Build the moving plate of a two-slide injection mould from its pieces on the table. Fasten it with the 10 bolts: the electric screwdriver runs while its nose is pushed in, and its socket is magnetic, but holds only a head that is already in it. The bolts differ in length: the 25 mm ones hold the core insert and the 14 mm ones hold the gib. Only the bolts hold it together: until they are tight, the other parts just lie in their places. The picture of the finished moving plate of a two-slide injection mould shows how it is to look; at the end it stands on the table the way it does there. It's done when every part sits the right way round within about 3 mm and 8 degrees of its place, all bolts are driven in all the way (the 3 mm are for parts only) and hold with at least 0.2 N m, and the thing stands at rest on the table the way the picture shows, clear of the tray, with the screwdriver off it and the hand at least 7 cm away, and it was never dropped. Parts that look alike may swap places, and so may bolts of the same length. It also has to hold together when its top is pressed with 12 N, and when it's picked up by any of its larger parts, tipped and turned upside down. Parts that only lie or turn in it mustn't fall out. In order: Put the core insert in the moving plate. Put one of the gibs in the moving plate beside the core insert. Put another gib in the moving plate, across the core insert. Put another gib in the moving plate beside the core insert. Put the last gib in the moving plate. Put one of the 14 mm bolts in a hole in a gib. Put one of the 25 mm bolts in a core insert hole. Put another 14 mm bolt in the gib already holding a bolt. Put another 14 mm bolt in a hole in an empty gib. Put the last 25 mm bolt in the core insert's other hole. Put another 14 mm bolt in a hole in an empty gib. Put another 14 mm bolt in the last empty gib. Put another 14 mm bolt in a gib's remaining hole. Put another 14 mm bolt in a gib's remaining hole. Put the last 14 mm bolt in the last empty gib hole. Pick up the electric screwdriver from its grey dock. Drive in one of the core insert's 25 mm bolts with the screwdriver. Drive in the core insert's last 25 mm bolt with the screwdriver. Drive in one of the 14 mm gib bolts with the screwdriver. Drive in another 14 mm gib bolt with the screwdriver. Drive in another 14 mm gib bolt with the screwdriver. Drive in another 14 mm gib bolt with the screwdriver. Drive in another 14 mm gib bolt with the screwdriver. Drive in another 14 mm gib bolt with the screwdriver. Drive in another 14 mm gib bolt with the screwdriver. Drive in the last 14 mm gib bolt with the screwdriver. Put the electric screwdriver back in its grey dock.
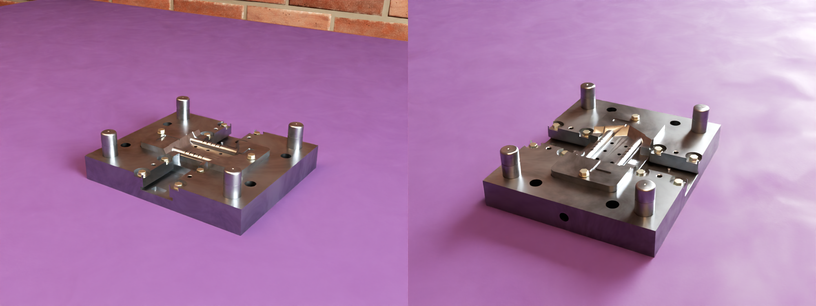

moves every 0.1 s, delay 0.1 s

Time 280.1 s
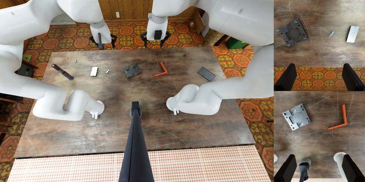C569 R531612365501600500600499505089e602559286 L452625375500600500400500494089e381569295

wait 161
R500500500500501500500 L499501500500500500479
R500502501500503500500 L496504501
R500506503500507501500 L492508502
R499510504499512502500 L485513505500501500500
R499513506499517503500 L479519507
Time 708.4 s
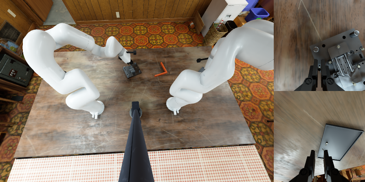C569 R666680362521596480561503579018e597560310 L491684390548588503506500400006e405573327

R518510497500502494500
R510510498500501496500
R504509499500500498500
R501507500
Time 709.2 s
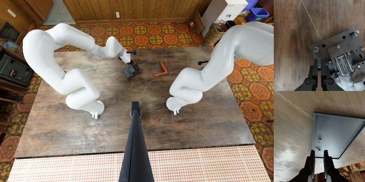C569 R671686361527594480562499578018e600562315 L491684390548588503506500400006e405573327

hold
hold
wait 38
R500500500500500500491
R500501500 L500502500
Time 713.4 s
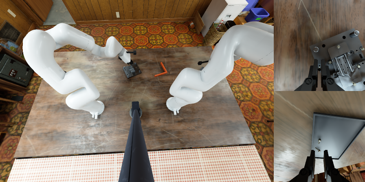C569 R671686361527594480562499578017e600562315 L491684390548588503506500400006e405573327

R500503499 L500504500
R500506499 L500505500
R501507499 L501504500
R501508500 L501504500
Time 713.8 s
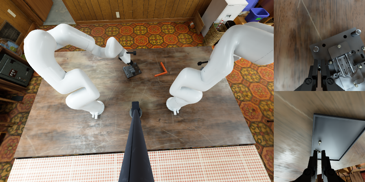C569 R671688361527594480562499578008e600563317 L491686390548588503506500400006e406574328

R501507501
R500506500 L499501501
R500505500 L499501501
R500504500 L499502501
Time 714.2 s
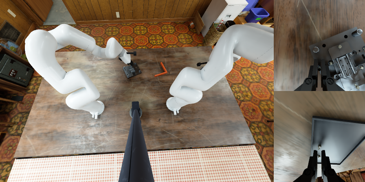C569 R671691361527594480562499578008e601564319 L491687391548588503506500400006e406574328

L499502500
R500502500 L499502498
R499502500 L499501498
R499502500 L500501497
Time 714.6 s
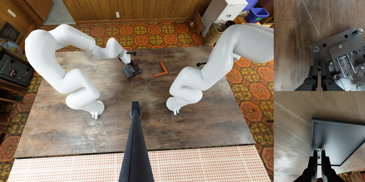C569 R671691361527594480562499578008e602564319 L491687390548587504506500400006e405574328

R499502500 L501501498
L502501499
hold
R500502499 L501501501
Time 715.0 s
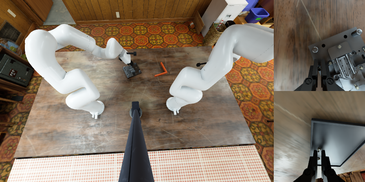C569 R671692361527594480562499578007e602564319 L491687390548588503506500400006e406574328

L500501502
L499501501
L498501501
R499502499
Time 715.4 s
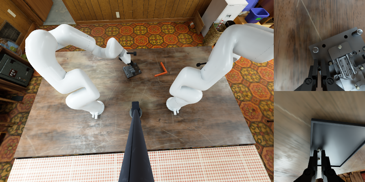C569 R671692362527594480562499578007e602564320 L491687390548588503506500400006e406575328

L500500500
hold
hold
hold
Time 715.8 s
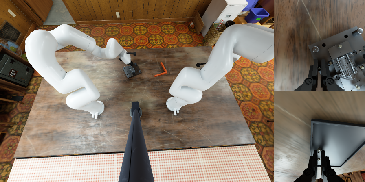C569 R671692361527594480562499578007e602564320 L491687390548588503506500400006e406575328

hold
Re489502511 Le495503502
R500501499500500500492
hold
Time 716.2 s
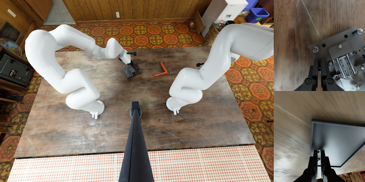C569 R671692361527594480562499578006e599565322 L491687390548588503506500400006e405575329

R500501499 L500501500
R500500501
L500502500
hold
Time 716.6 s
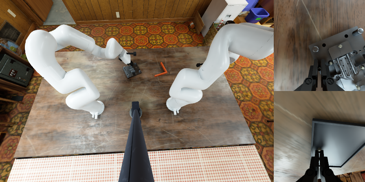C569 R671692361527594480562499578001e599565322 L491687390548588503506500400006e404575329

L500501500
hold
hold
hold
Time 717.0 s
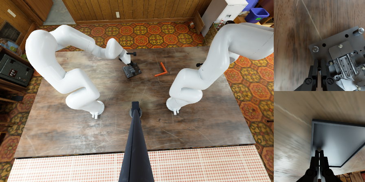C569 R671692361527594480562499578001e599565322 L491688390548587503506500400006e404576329

hold
hold
hold
hold
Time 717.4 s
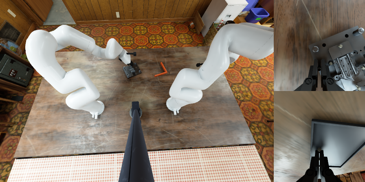C569 R671692361527594480562499578001e599565322 L491688390548588503506500400006e404576329

hold
hold
hold
hold
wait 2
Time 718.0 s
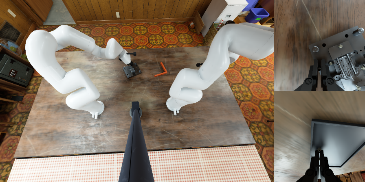C569 R671692361527594480562499578001e599565322 L491688390548588503506500400006e404576329

hold
hold
hold
hold
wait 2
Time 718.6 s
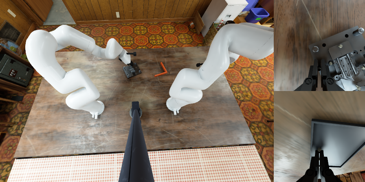C569 R671692361527594480562499578001e599565322 L491688390548588503506500400006e404576329

hold
hold
hold
hold
hold
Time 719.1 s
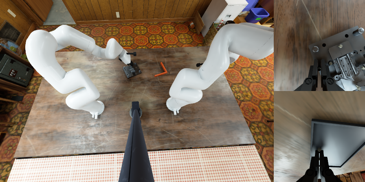C569 R671692361527594480562499578001e599565322 L491688390548588503506500400006e404576329

hold
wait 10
L500500500500500500514
R500497500 L500500500500500500506
R500493500
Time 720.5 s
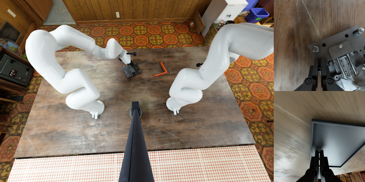C569 R671692361527594480562499578001e599565322 L491688390548588503506500400008e404576329

R499488500
R496485500500500501500
R489482502500499503500
R481480504500498506500
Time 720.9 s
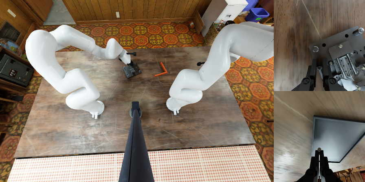C569 R670687361526594480562499578001e597562316 L491688390548588503506500400012e404576329

R471483506499496508500
R463486507500495510500
R454491508500494513500 L500498500
R450492507500494514500 L500495500
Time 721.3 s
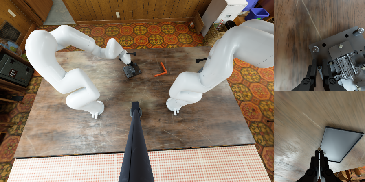C569 R657680364516597482557506582001e594559307 L491688390548587503506500400012e404576329

R445494509501493515500 L502491499
R446495509502493515500 L503490497
R445495509502493516500 L506487496500500499500
R445493509502493515500 L507486496500500498503
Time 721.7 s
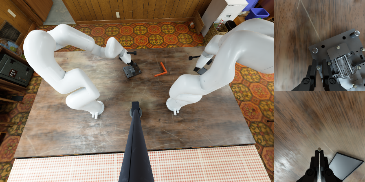C569 R634677367497599484545516588001e591557301 L492684390548587503507500400012e404574327

R444493509503493515500 L512483493500500497500
R444493510504494515500 L514482491500500497500
R447495510503494515500 L519480490500500497500
R446495510504493516500 L522478491500500496500
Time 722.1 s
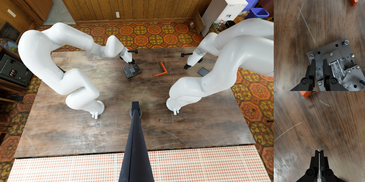C569 R610674371477596487533520592001e589557297 L497676386552585504507500400015e404571323

R448496510505493515500 L525478491500500496500
R448495509505494515500 L526478493500500496500
R448495509505494515500 L529478493500501495500
R448494510506494514500 L527480496501500496500
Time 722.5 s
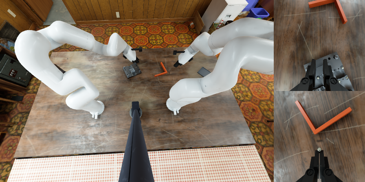C569 R587672375458590490519520596001e588557297 L509667383557582504507500400015e406570322

R446495509506494514500 L528482498500500496500
R445494509506494515500 L531483498500500496500
R446495508507495515500 L525489501500500497500
R447496508507496514500 L520492500501500497500
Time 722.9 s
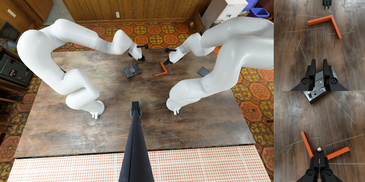C569 R564670379441581492506514599001e586557300 L521659382561579504507500400015e410570324

R448497507507496513500 L514496501
R453498507507496512500 L512499501500500498500
R458499507506497511500 L509500501
R464503505505498509500 L505502501500500499500
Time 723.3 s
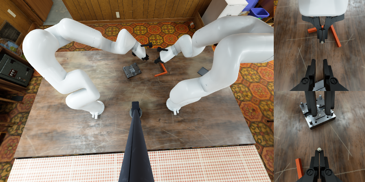C569 R543668382428569495497504600001e584558304 L527658382564577504506500400015e412572327

R473505503504499506500 L503502500
R482507501 L500505499
R489506501501500501500 L499503500
R493504500 L499503500
